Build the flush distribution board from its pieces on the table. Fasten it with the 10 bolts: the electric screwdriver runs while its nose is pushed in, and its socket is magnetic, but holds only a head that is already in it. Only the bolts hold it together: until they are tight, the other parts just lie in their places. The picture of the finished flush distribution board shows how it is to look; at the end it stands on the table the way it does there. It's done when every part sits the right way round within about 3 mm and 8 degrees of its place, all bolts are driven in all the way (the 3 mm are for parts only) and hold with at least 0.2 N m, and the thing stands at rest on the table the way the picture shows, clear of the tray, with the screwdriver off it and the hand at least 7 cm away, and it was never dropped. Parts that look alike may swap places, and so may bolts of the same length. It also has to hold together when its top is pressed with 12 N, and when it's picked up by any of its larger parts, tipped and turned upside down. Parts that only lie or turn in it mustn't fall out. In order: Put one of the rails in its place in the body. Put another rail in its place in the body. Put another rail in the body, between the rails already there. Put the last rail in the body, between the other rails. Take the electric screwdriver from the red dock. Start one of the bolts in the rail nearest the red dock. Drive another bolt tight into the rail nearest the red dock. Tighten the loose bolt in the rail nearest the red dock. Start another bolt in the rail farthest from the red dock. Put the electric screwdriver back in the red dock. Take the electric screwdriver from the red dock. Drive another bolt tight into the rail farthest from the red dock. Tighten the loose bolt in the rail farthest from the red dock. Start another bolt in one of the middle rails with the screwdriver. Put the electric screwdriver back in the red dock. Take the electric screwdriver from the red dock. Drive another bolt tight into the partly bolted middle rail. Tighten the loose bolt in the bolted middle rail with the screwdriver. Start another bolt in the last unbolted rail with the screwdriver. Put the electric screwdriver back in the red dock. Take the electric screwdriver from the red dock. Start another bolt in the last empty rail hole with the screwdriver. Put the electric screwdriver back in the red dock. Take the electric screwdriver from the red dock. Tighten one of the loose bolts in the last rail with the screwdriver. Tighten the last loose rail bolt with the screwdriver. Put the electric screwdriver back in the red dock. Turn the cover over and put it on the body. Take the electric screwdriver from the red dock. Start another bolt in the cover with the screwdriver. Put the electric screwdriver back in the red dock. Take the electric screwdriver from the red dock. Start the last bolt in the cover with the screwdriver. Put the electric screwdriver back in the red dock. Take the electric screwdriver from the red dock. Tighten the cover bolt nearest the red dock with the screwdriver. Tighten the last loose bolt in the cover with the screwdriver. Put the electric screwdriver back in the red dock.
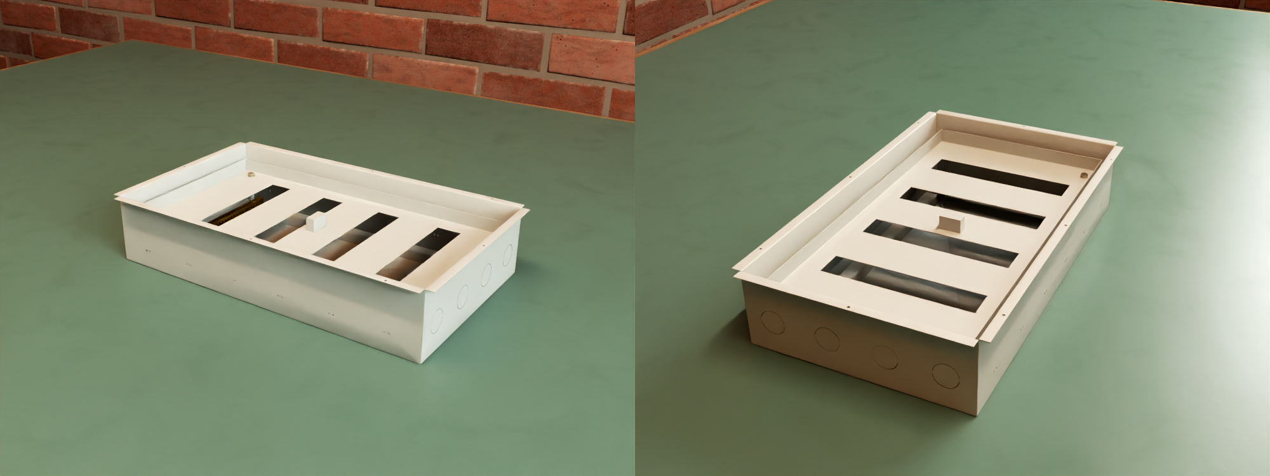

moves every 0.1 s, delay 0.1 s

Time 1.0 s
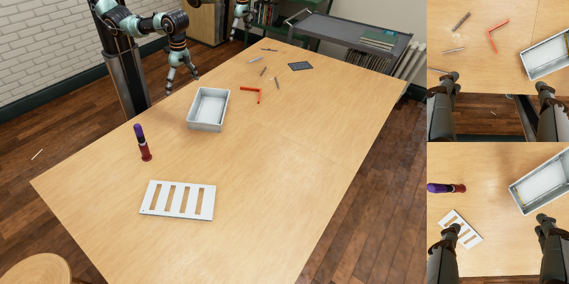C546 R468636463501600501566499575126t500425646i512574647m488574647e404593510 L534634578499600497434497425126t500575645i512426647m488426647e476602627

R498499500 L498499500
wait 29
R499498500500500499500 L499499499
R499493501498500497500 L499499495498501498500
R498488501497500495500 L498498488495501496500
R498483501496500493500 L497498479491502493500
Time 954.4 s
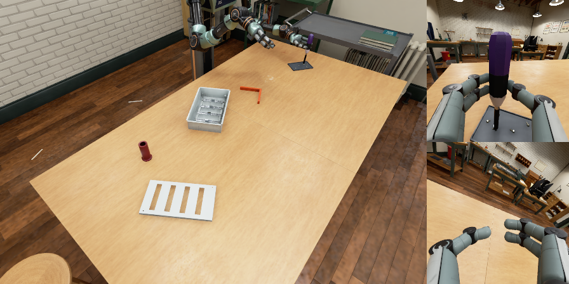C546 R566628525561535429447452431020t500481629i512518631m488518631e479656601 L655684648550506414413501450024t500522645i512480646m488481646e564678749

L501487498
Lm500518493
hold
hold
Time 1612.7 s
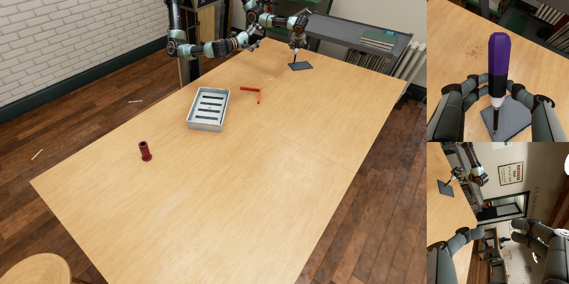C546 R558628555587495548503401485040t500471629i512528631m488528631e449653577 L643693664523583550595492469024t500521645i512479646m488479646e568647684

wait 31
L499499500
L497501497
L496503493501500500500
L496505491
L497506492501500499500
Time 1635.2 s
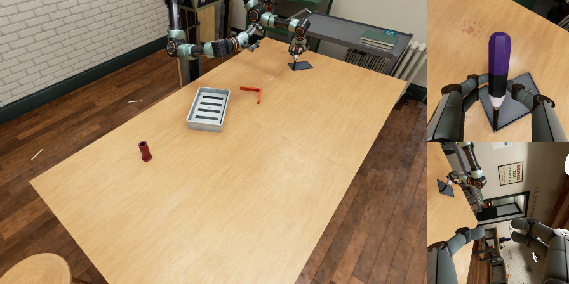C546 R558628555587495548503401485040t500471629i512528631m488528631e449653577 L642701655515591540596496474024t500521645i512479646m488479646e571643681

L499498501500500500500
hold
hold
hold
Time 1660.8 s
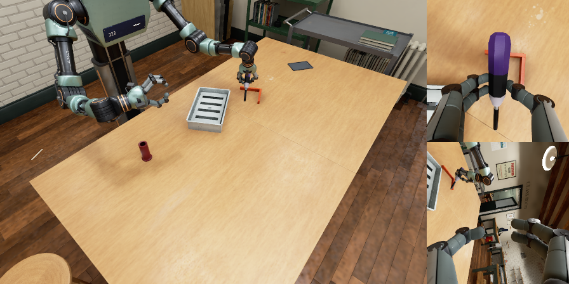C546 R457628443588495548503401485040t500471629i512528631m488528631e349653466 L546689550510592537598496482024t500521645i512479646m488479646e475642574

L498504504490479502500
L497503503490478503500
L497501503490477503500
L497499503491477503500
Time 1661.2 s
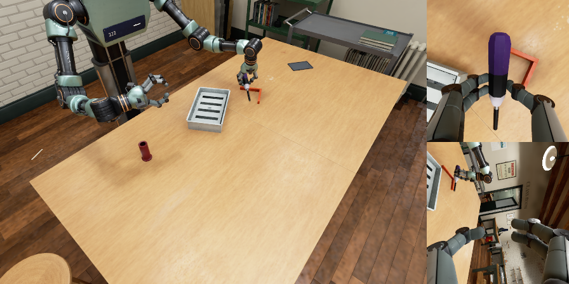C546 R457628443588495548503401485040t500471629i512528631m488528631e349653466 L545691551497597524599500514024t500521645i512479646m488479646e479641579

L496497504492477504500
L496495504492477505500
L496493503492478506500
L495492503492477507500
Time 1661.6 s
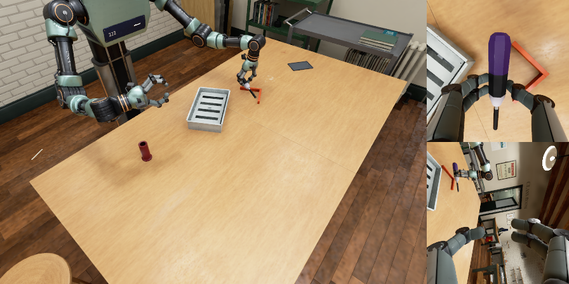C546 R457628443588495548503401485040t500471629i512528631m488528631e349653466 L543691552484598508588510547024t500521645i512479646m488479646e483640586

L494491502493477508500
L494489502493478509500
L494487502493478510500
L492486501494478511500
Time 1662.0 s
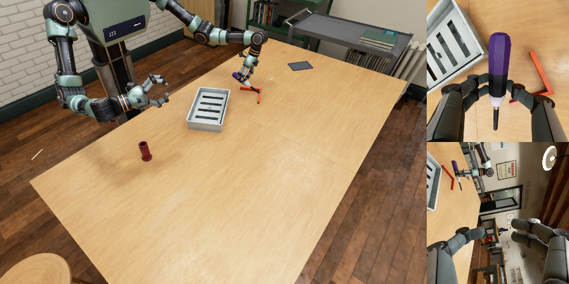C546 R457628443588495548503401485040t500471629i512528631m488528631e349653466 L541687552472595490564527572024t500521645i512479646m488479646e485638593

L490486500494479512500
L489486500495480513500
L489485500495480514500
L488485500495481516500
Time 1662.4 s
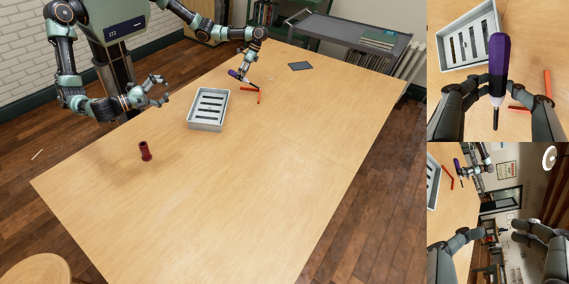C546 R457628443588495548503401485040t500471629i512528631m488528631e349653466 L537682551461588472533542585024t500521645i512479646m488479646e487637600

L486485500496482518500
L486486500496483518500
L485487499497484518500
L485487498497485519500
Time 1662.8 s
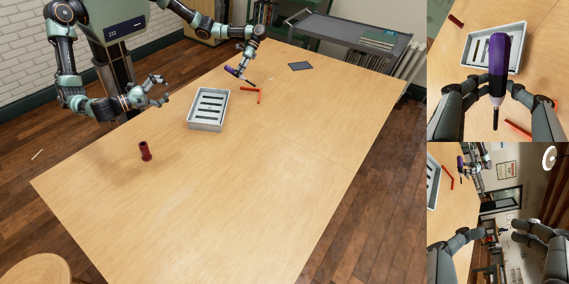C546 R458628443588495548503401485040t500471629i512528631m488528631e349653466 L531676551449573454496551586024t500521645i512479646m488479646e486637607

L485488498497486520500
L485489498497487522500
L485491498498488522500
L486491498499488522500
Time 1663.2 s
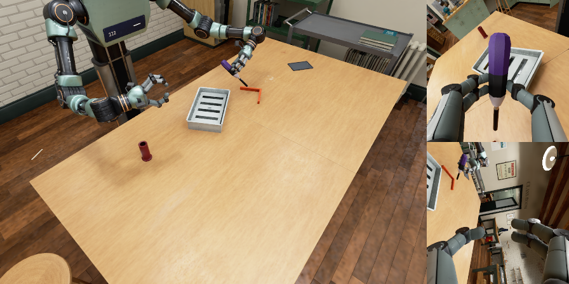C546 R457628443588495548503401485040t500471629i512528631m488528631e349653466 L524671549440553440463547580024t500521645i512479646m488479646e484639613

L487492499498489521500
L488494499498489522500
L489495499499490523500
L490496499499491523500
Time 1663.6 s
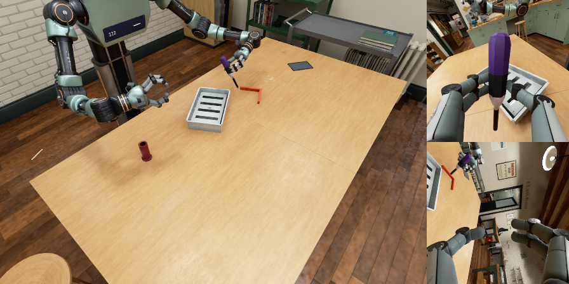C546 R457628443588495548503401485040t500471629i512528631m488528631e349653466 L519668548437531429436531570024t500521645i512479646m488479646e481641617

L492498499499491522500
L493504499499492520500
L495509500499493516500
L496513500499495511500
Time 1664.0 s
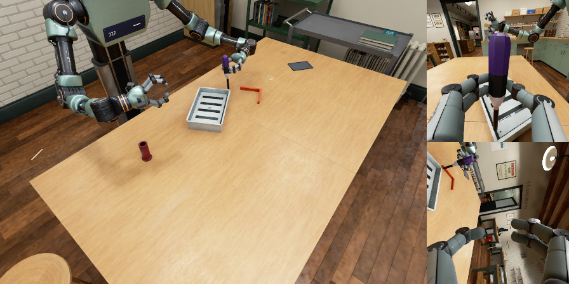C546 R457628443588495548503401485040t500471629i512528631m488528631e349653466 L517669548440510421421508561024t500521645i512479646m488479646e477644619

L498515500500498506500
L498512500500499503500
L498507500
L498504500
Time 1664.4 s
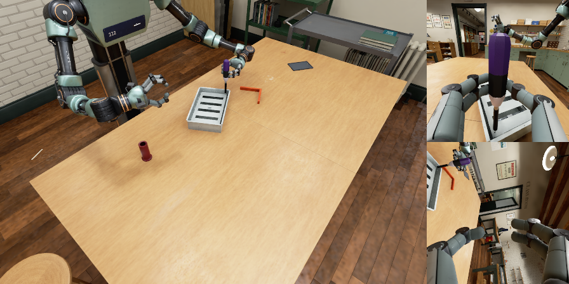C546 R458628443588495548503401485040t500471629i512528631m488528631e349653466 L516675547442504418418501558024t500521645i512479646m488479646e476646617

hold
hold
hold
hold
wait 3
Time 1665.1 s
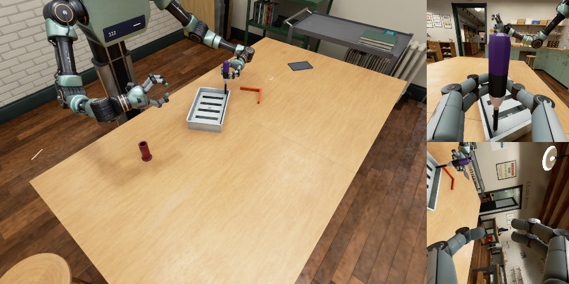C546 R458628443588495548503401485040t500471629i512528631m488528631e349653466 L516676547442505418418501558024t500521645i512479646m488479646e476646616

hold
hold
hold
hold
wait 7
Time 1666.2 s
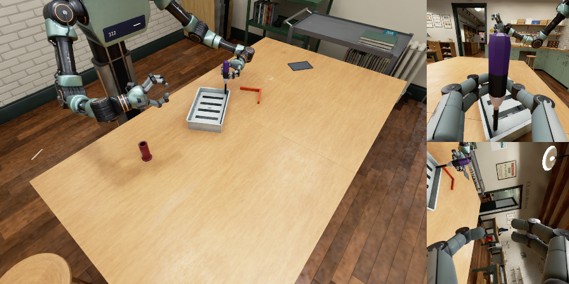C546 R458628443588495548503401485040t500471629i512528631m488528631e349653466 L516676547442505418418501558024t500521645i512479646m488479646e476646616

hold
hold
hold
hold
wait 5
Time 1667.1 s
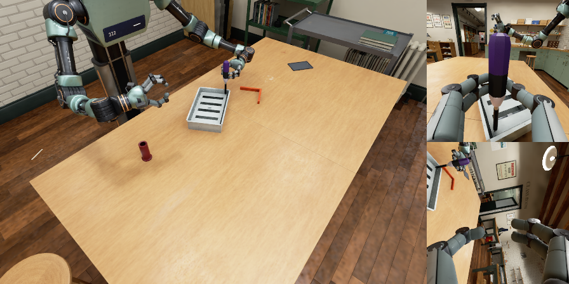C546 R458628443588495548503401485040t500471629i512528631m488528631e349653466 L516676547442505418418501558024t500521645i512479646m488479646e476646616

hold
hold
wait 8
L499500500
L499502499
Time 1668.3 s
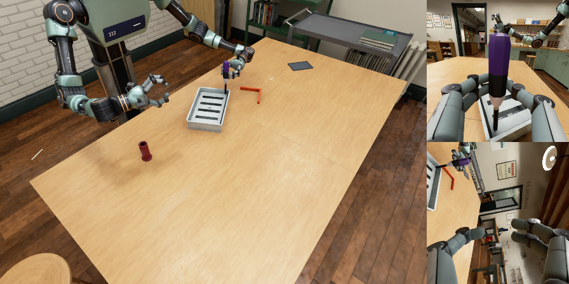C546 R458628443588495548503401485040t500471629i512528631m488528631e349653466 L516676547442505418418501558024t500521645i512479646m488479646e476646616

L498502499
L498501500
L499500500
L499499500
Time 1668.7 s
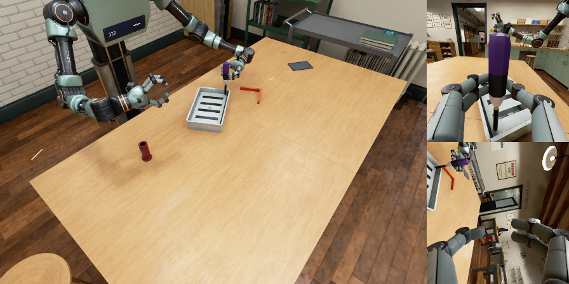C546 R458628443588495548503401485040t500471629i512528631m488528631e349653466 L516677547442504418418501558024t500521645i512479646m488479646e476646615

hold
hold
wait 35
L499500500
L499501501
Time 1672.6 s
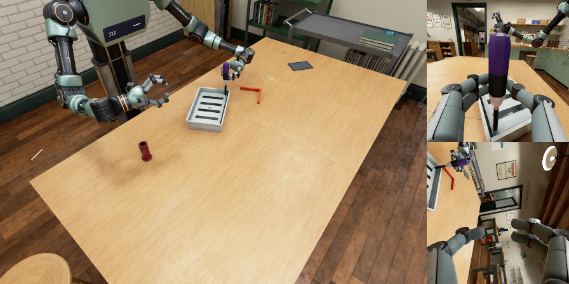C546 R457628443588495548503401485040t500471629i512528631m488528631e349653466 L516678547442505418418501558024t500521645i512479646m488479646e477646614

L498501501
hold
L498500500
hold
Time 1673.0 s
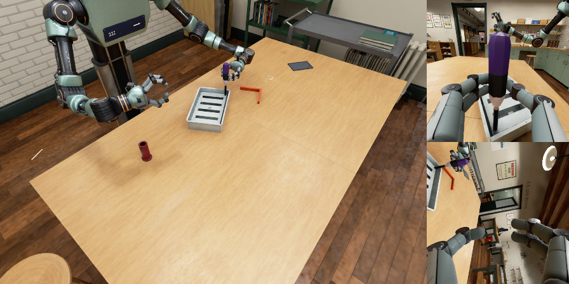C546 R457628443588495548503401485040t500471629i512528631m488528631e349653466 L516678547442504418418501558024t500521645i512479646m488479646e477646614

hold
hold
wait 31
L499501501
hold
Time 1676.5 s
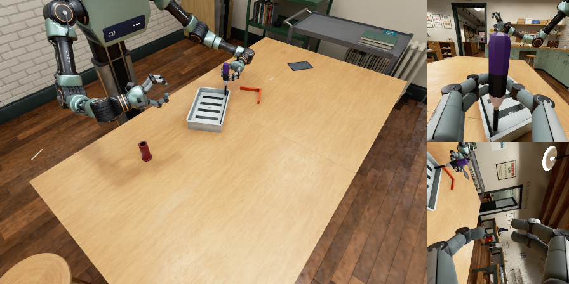C546 R457628443588495548503401485040t500471629i512528631m488528631e349653466 L516678547442504418418501558024t500521645i512479646m488479646e477646614

L498502501
L498504501
L499505501
hold
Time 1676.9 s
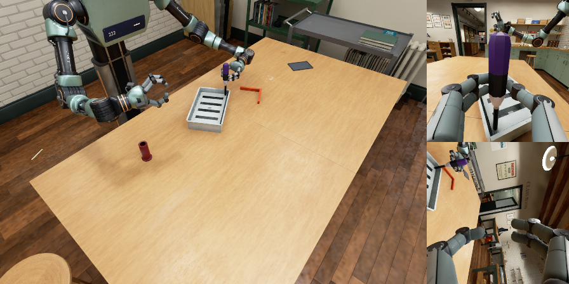C546 R457628443588495548503401485040t500471629i512528631m488528631e349653466 L516679547442504418418502558024t500521645i512479646m488479646e477646613

hold
L499503501
hold
hold
